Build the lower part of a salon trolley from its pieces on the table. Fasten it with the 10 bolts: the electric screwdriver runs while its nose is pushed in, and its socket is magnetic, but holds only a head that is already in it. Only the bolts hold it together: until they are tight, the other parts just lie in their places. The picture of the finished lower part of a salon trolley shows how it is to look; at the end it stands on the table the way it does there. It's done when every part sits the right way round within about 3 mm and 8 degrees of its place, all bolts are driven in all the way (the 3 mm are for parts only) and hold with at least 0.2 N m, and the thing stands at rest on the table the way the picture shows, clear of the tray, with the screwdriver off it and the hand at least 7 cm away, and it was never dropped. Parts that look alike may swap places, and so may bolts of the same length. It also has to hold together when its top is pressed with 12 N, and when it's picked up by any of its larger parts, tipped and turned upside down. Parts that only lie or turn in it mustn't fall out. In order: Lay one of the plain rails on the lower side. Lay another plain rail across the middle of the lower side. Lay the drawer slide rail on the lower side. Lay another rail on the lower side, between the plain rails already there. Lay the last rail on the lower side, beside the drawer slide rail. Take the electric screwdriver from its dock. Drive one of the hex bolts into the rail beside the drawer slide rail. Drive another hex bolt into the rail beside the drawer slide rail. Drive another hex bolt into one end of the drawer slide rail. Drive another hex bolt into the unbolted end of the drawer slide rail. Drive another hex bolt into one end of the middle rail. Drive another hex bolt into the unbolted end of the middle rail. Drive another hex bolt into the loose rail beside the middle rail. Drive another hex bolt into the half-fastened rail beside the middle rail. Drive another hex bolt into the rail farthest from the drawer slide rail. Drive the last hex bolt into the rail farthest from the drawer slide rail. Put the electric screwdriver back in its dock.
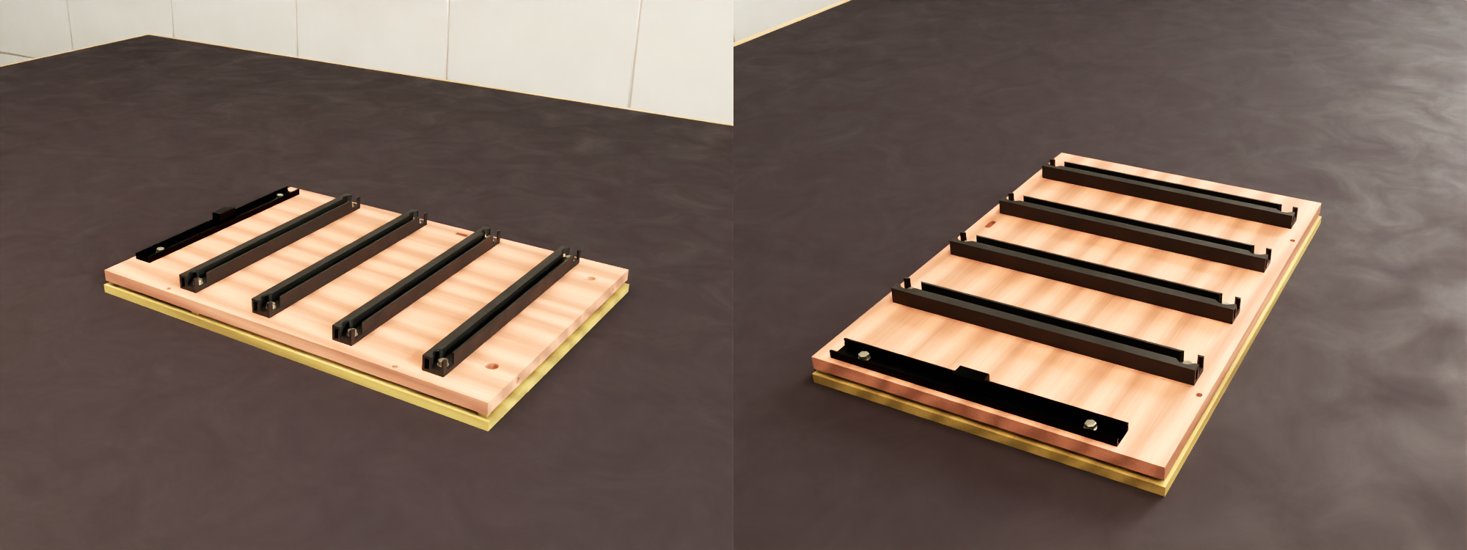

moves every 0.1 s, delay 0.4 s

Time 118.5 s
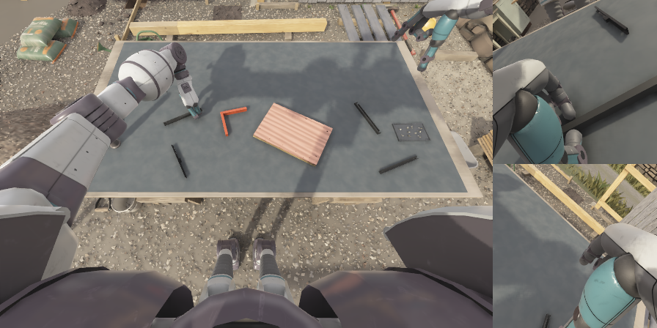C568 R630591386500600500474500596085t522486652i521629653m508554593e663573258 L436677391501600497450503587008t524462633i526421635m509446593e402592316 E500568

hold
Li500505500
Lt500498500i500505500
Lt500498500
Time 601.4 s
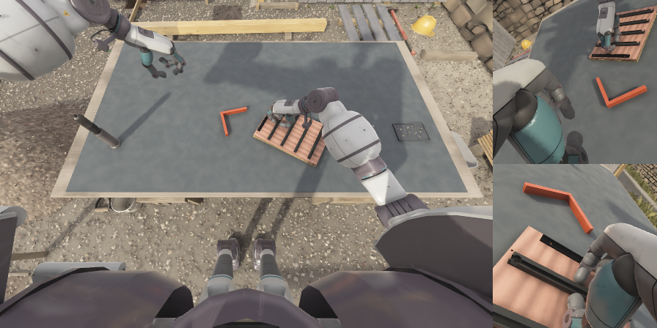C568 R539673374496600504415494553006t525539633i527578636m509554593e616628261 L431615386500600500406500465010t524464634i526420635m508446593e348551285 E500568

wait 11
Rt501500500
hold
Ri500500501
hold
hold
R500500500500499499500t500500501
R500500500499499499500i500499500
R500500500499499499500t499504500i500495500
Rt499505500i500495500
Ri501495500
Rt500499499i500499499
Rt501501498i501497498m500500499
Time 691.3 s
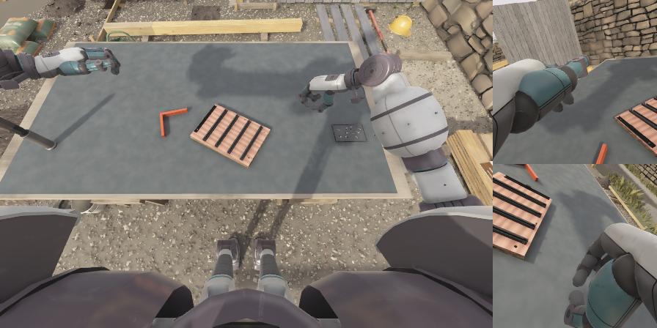C568 R568641371495600497422497563000t524544633i527573636m509555592e636613258 L384610368550586509446539426000t583382598i533400630m507395638e331540240 E500568

R527508496498504500500 L454502481499487485500
R526509497498504500500 L455503481499487485500
R526509498498503500500 L457505482498487486500
R527509498498503500500 L458505484498487486500
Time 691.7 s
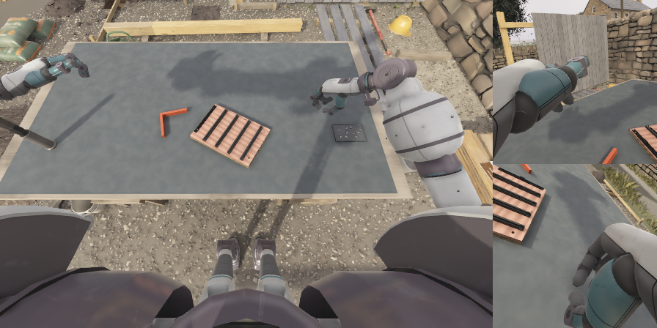C568 R580643370493600496425498566000t524544633i527573636m509554593e640611253 L364609361565574519470547417000t583382598i533400630m507395638e330534231 E500568

R527508498499503501500 L458504484499487485500
R527510498499503501500 L458504483499487485500
R526510498498503500500 L458504482499487486500
R526508498498503500500 L458505482499487486500
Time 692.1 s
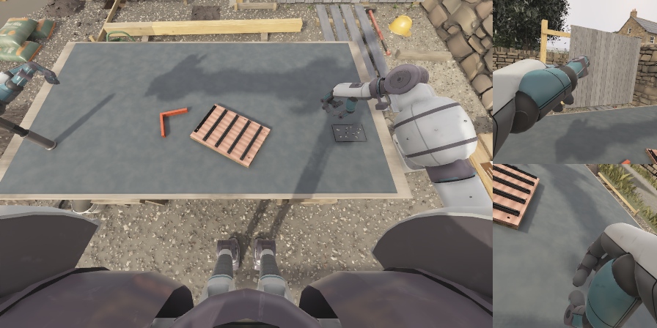C568 R591647368492599493429499570000t524544633i527573636m509554593e643609248 L345609353574560531498549413000t583382598i533400630m507395638e329530227 E500568

R526508497499503500500 L457505483499487485500
R526509497499504500500 L457507482498487485500
R526510498498504500500 L458507482499487485500
R526509499498503500500 L459506483499487485500
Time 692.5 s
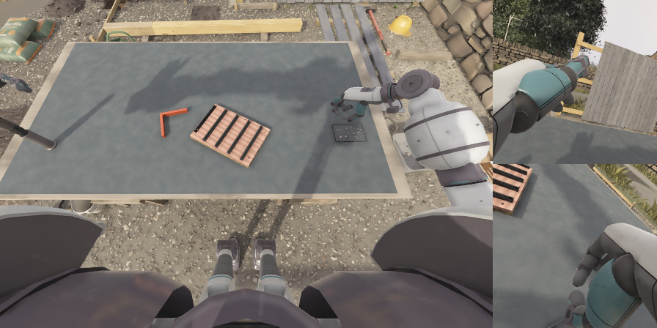C568 R604651367490599491432500574000t524544633i527573636m509554593e646607244 L325609346577542547528545415000t583382598i533400630m507395638e329529225 E500568

R526511498499503500500 L459507483499487486500
R526512498499503500500 L459508482499487486500
R524513497498503501500 L459510481499486485500
R523512498 L459509483499486485500
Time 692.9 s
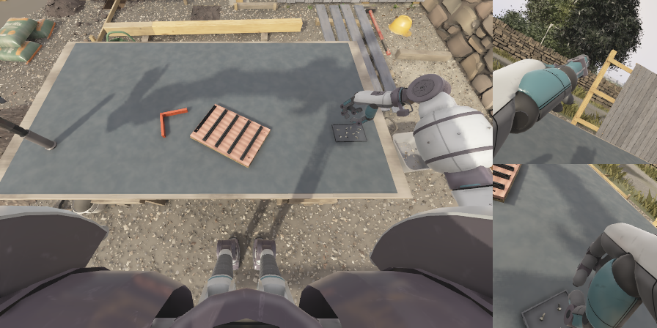C568 R614654366489599490436501577000t524544633i527573636m509554593e647605242 L309610339575528560549536421000t583382598i533400630m507395638e329531226 E500568

R519513498499502500500 L460511484498487485500
R513513498499502500500 L461513485498487486500
R507515498 L467518488499488488500
R502516499500501499500 L476525494499490490500
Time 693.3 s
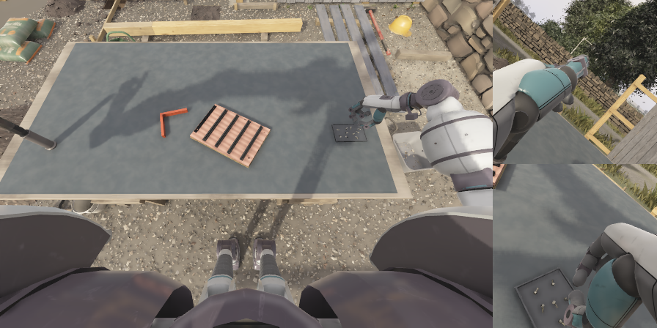C568 R626660365487598488440502580000t524544633i527573636m509554593e648605241 L288613331565512575572521434000t583382598i533400630m507395638e329535226 E500568

R499516499 L488531502500493493500
R499514500 L497533508500496496500e504528515
R500511500 L503529510
R500506500 L504520509
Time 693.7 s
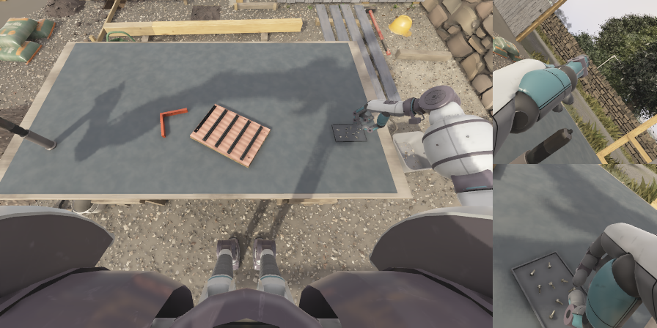C568 R631666365487598487441502581000t524544633i527573636m509554593e647606241 L272618326553503585585505447000t583382598i533400630m507395638e330541228 E500568

R500502500 L503512504
hold
hold
hold
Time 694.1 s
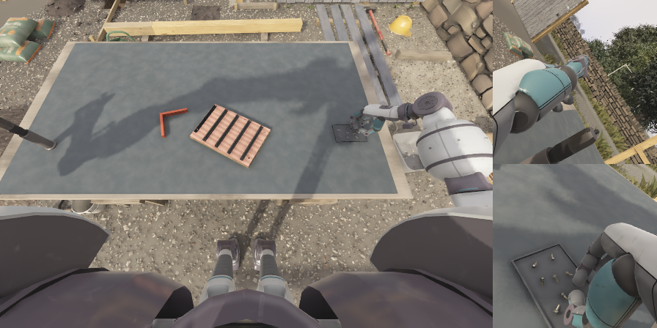C568 R630671364487598487442503581000t524544633i527573636m509554593e646607241 L270630328549500587587500451000t583382598i533400630m507395638e331551233 E500568

hold
hold
hold
hold
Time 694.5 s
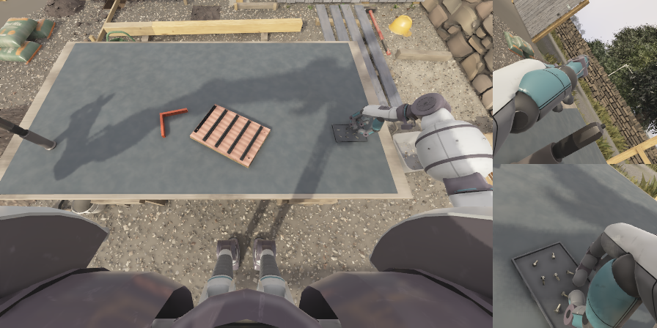C568 R630671364488598488442503581000t524544633i527573636m509554593e646608241 L271632328549500587587500451000t583382598i533400630m507395638e332552234 E500568

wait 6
L500500501
L501500504
L503501508
L508501515
L511501521
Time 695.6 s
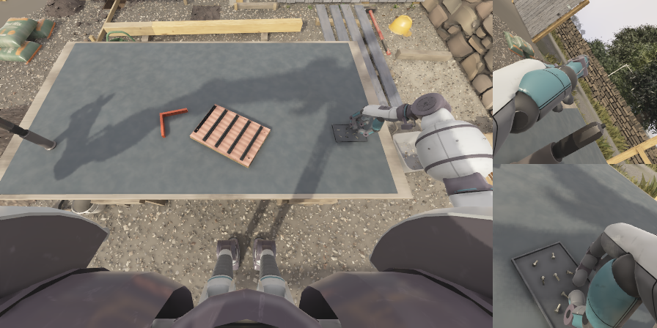C568 R630671364488598488442503581000t524544633i527573636m509554593e646608241 L271632328549500587587500451000t583382598i533400630m507395638e332552234 E500568

L514500525
L515502526
L515501525
L514501523
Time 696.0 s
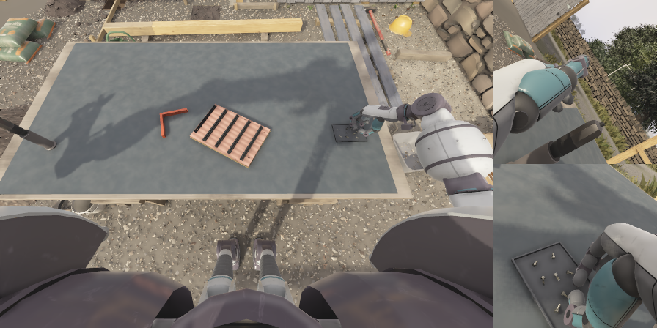C568 R630671364488598488442503581000t524544633i527573636m509554593e646608241 L272632332549500587587500451000t583382598i533400630m507395638e332552234 E500568

L513501519
L512501514
L512501509
L513500506
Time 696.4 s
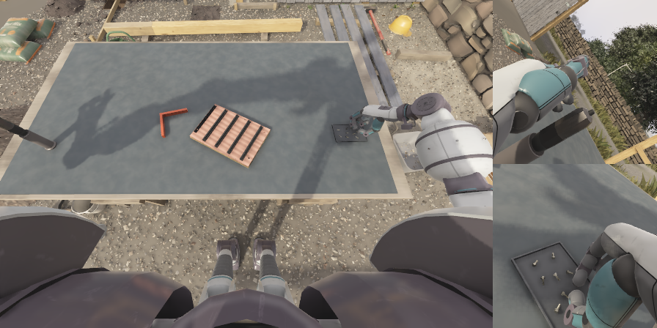C568 R630671364488598488442503581000t524544633i527573636m509554593e646608241 L278632343549500587587500451000t583382598i533400630m507395638e332553236 E500568

L511499505
L509499504
L506500503
L504500502
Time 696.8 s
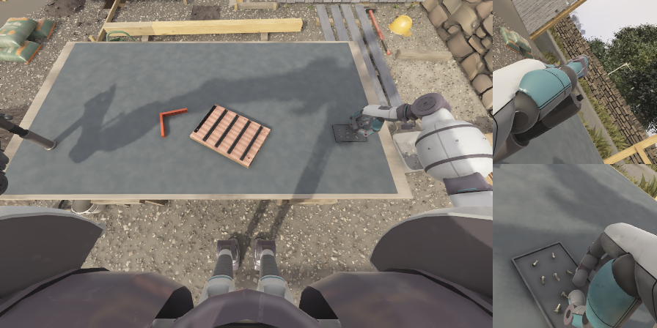C568 R630671364488598488442503581000t524544633i527573636m509554593e646608241 L284633350549500587587500451000t583382598i533400630m507395638e332552237 E500568

hold
hold
Li500501499m500502499
Li499512494m500514493
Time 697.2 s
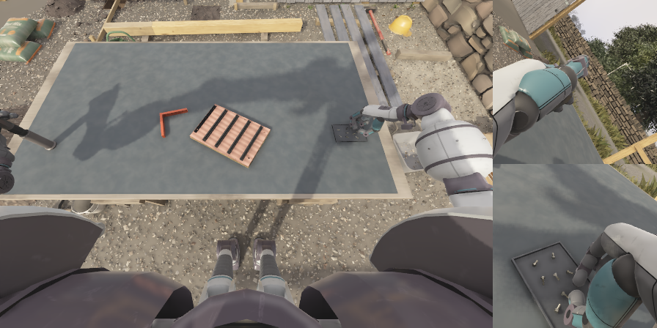C568 R630671364488598488442503581000t524544633i527573636m509554593e646608241 L288633351549500587587500451000t583382598i533400630m507395638e332552237 E500568

Li499516492m500518491
Li499515491m500517490
Li500513489m500515488
Li500511489m500513487
Li500510488m500511487
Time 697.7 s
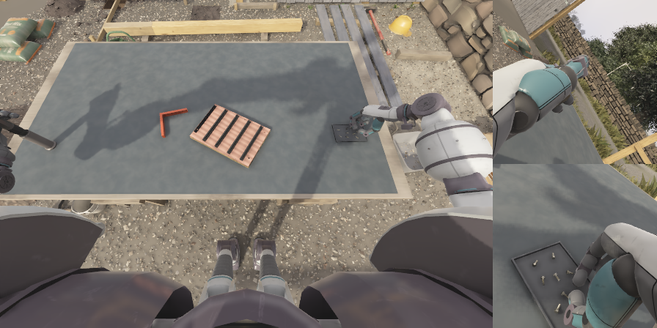C568 R630671364488598488442503581000t524544633i527573636m509554593e646608241 L288633351549500587587500451000t583382598i533407626m507404633e332552237 E500568

Li500498503m500509486
Lm500508486
Li500500499m500505492
Lt499499500i500502498m500501499
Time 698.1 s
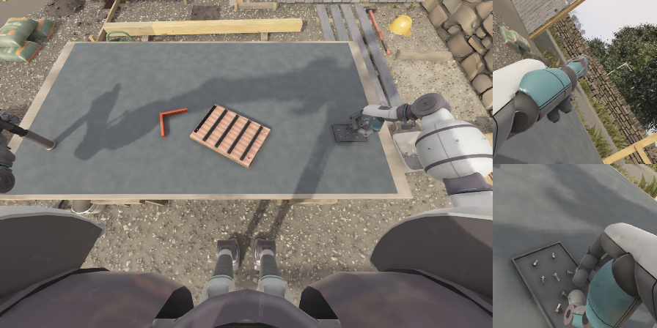C568 R630671364488598488442503581000t524544633i527573636m509554593e646608241 L288633351549500587587500451000t583382598i532423614m507422620e332552237 E500568

L499500499i500503497m500501498
L499500499500500499500i500503497
L498499501501499499500t497498499
L498499502502499499500i500503496m500502496
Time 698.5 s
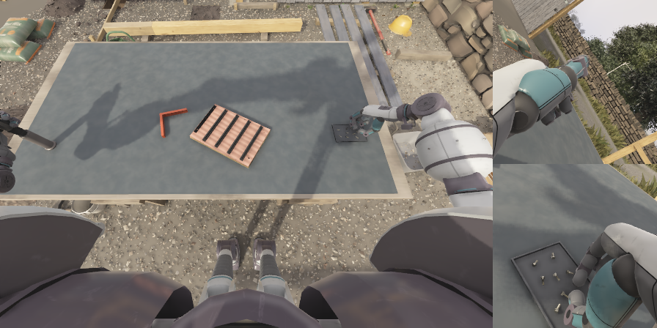C568 R630671364488598488442503581000t524544633i527573636m509554593e646608241 L288633352549500587587500451000t583382598i532424613m507432606e332552237 E500568

L498499503502499499500t497499499i500503496
L497499504503500498500t497499500m500502496
L497498505503500498500t496499500i500502497m500502496
L497499505503500499500t496498500i500502497
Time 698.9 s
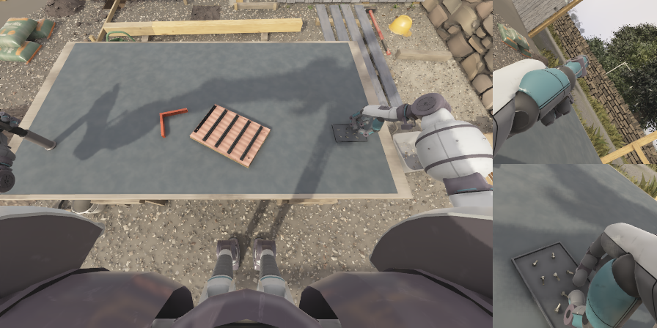C568 R630671364488598488442503581000t524544633i527573636m509554593e646608241 L288632352549498587587500451000t581381598i532427610m507433605e332553238 E500568

L498499505503500499500i500502497m500501496
L498499505503500499500i500502497m500501496
L498498504502500499500i500502497m500501496
Li500502497m500501496
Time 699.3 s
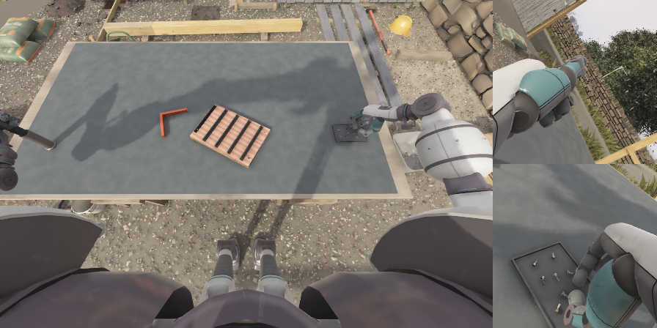C568 R630671364488598488442503581000t524544633i527573636m509554593e646608241 L287632354549493587587499451000t577379597i532430606m507436602e333556240 E500568

Li500502497m500501496
Lt502501500i500502497m500501496
Lt505503501i500502497m500501496
Lt508504501i500502497m500501496
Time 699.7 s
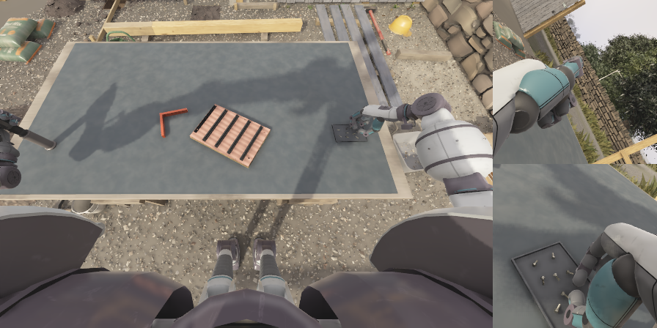C568 R630671364488598488442503581000t524544633i527573636m509554593e646608241 L286631356549490587587499451000t575378597i532433603m507439598e334558241 E500568

Li500502497m500501496
Li500502497
R500500500 Li500502497m500501496
Li500502497
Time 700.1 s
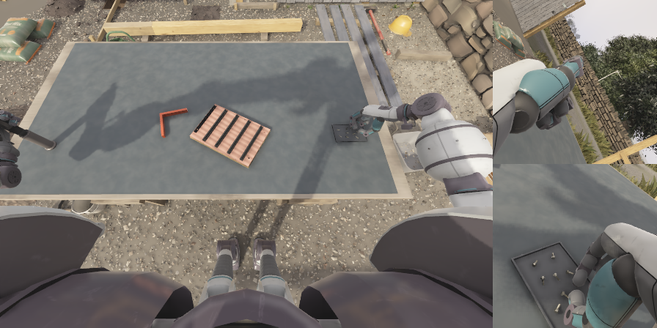C568 R630671364488598488442503581000t524544633i527573636m509554593e646608241 L286631356549489587587499451000t578379597i532435601m507441595e334558241 E500568

Li500501496m500501496
Li500501496
Li500501496m500501496
hold
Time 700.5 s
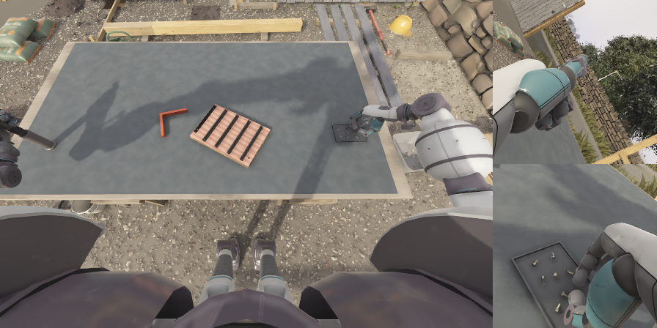C568 R630671364488598488442503581000t524544633i527573636m509554593e646608241 L286631356549489587587500451000t583381598i532437600m507443593e334558241 E500568

Li500501496m500501496
hold
Li500501496
Lm500501496
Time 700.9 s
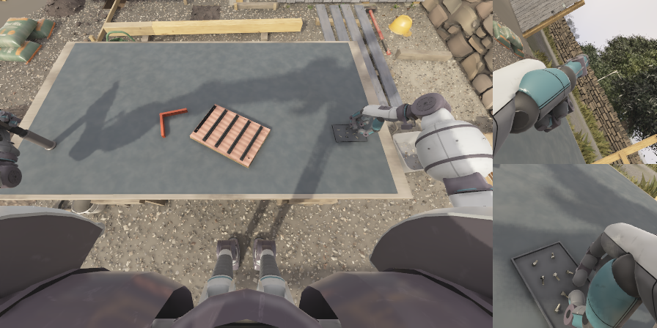C568 R630671364488598488442503581000t524544633i527573636m509554593e646608241 L286631356549489586587500451000t584382598i532439598m507445592e334559241 E500568

Li500501496
hold
Li500501496m500500496
hold
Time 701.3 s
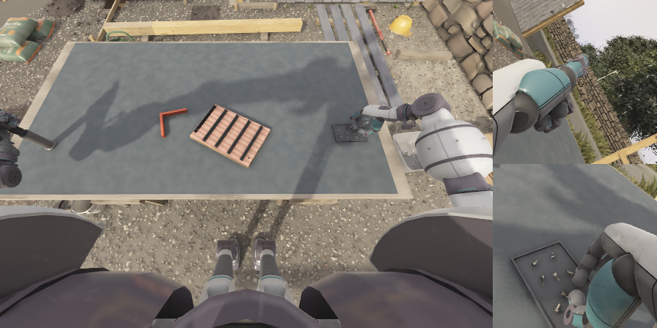C568 R630671364488598488442503581000t524544633i527573636m509554593e646608241 L286631356549488586587500451000t584382598i532440597m507445591e334559241 E500568

L499501497i500501496m500500496
hold
Li500501496
hold
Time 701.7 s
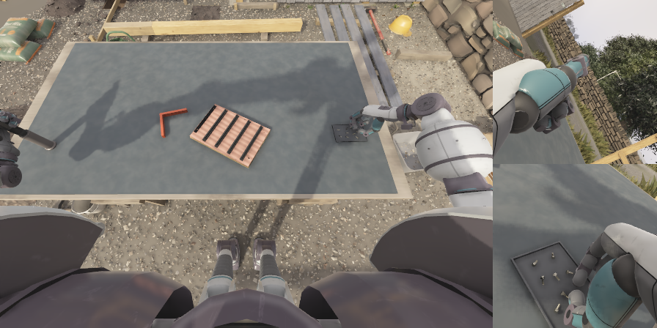C568 R630671364488598488442503581000t524544633i527573636m509554593e646608241 L286631356549488586587500451000t584382598i532441596m507446590e334559241 E500568

Lm500500496
Li500501496
hold
Lm500500496
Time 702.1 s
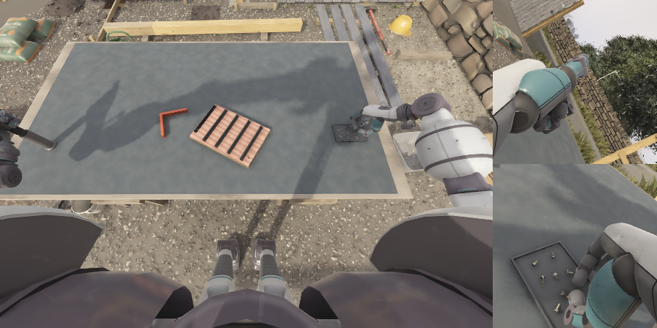C568 R630671364488598488442503581000t524544633i527573636m509554593e645608241 L286631356549488586587500451000t585382598i532441596m507446590e334559241 E500568

Li500501496
hold
Lm500500496
hold
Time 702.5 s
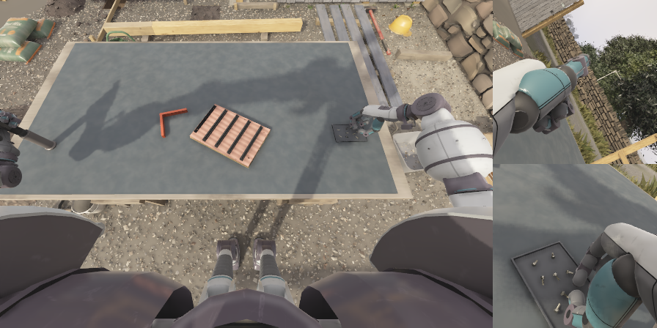C568 R630671364488598488442503581000t524544633i527573636m509554593e645608241 L286631356549488586587500450000t585383598i532442595m507447589e334559241 E500568

Li500501496
hold
Lm500500496
hold
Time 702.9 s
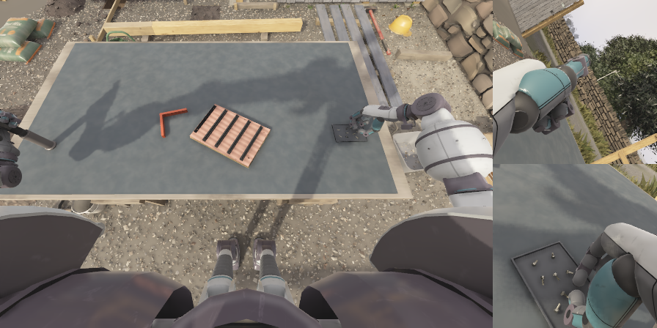C568 R630671364488598488442503581000t524544633i527573636m509554593e645608241 L286631356549488586587500450000t585383598i532443595m507447589e334559241 E500568

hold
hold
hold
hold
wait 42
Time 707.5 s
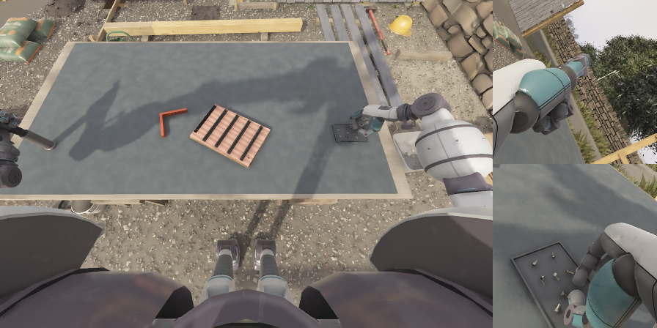C568 R630671364488598488442503581000t524544633i527573636m509554593e645608241 L286631356549488586587500450000t585383598i532443594m507447589e334559241 E500568

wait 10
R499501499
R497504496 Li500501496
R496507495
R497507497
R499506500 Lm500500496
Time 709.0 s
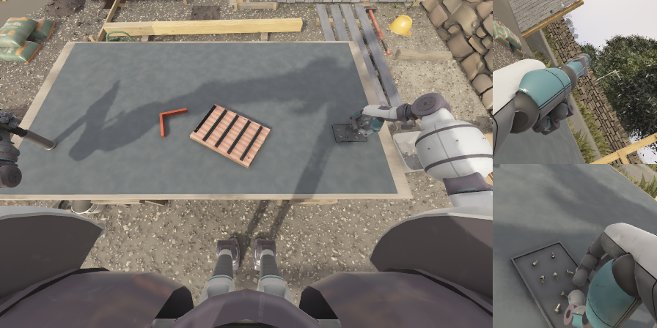C568 R630671364488598488442503581000t524544633i527573636m509554593e645608241 L286631356549488586587500450000t585383598i531443594m507447588e334559242 E500568

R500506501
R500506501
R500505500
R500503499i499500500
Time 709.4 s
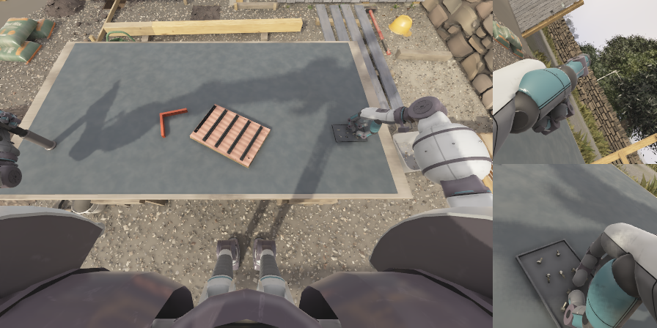C568 R629675363488598488442503581000t524544633i527573636m509554593e645609240 L286631356549488586587500450000t585383598i531443594m507448588e334559242 E500568

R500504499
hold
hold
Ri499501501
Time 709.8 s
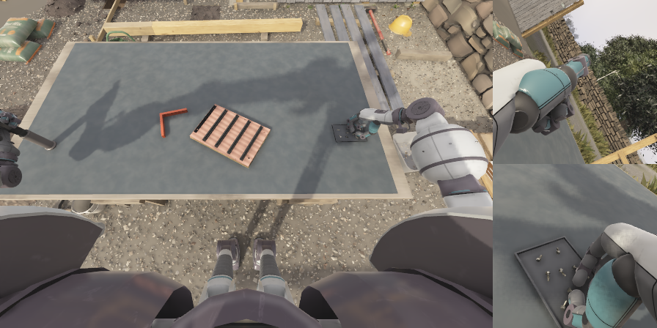C568 R629676363488598488442503581000t524544633i527572635m509554593e644609240 L286631356549488586587500450000t585383598i531444594m507448588e334559242 E500568

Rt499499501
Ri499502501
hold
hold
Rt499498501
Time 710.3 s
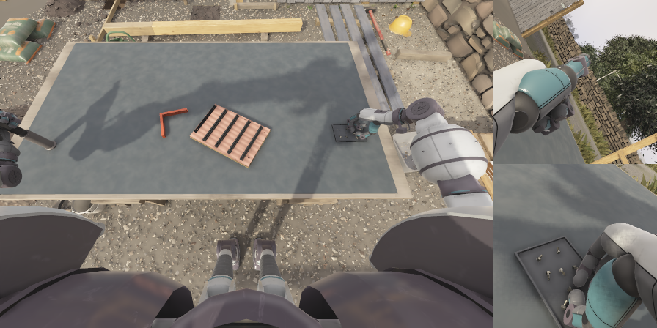C568 R629676363488598488442503581000t524544633i527572635m509554593e644609240 L286631356549488586587500450000t585383598i531444594m507448588e334559242 E500568

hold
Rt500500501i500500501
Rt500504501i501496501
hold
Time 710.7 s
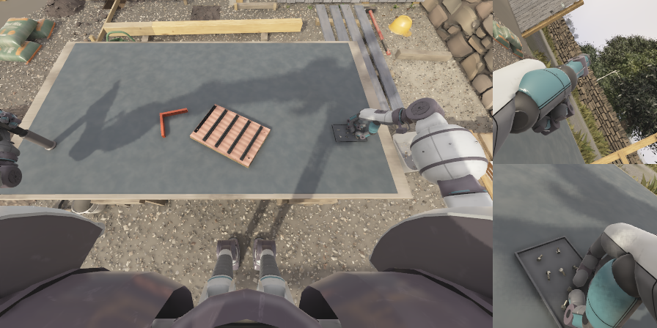C568 R629676363488598488442503581000t524544633i527572635m509554593e644609240 L287631356549488586587500450000t585383598i531444594m507448588e334559242 E500568

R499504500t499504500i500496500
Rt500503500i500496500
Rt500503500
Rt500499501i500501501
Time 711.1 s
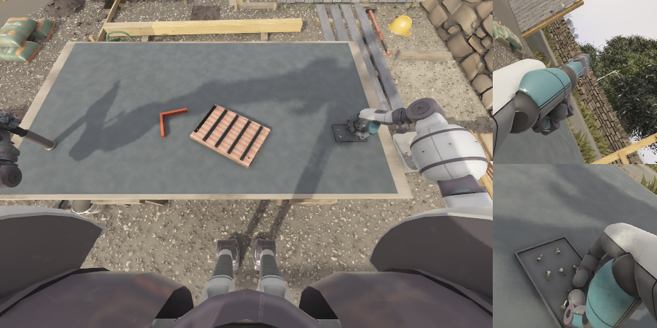C568 R629676363488599488442503581000t524545633i527571635m509554593e644609240 L287631356549488586587500450000t585383598i531444594m507448588e334559242 E500568

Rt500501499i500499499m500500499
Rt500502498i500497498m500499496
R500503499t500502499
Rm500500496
